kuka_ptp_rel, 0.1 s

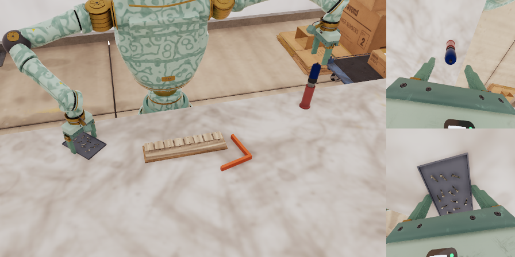R joints 87 76 -107 116 -129 76 -21, 385 -379 774, 0 0 -100, 69 -72 0, 96. L joints 61 101 -44 99 138 -118 -49, 354 577 1015, 0 0 -100, -100 -1 0, 72. Torso joints 269. Base. Camera 1365 -165 1711, -71 16 -69, 22 98 0

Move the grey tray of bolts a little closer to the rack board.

R: PTP_REL {A1 0.15, A2 0.16, A3 0.09, A4 0.08, A5 0.12, A6 0.22, A7 -0.25}
R: GRIP(107.4)
L: PTP_REL {A1 -0.05, A2 -0.09, A3 0.13, A4 0.03, A5 0.02, A6 -0.15, A7 0.20}
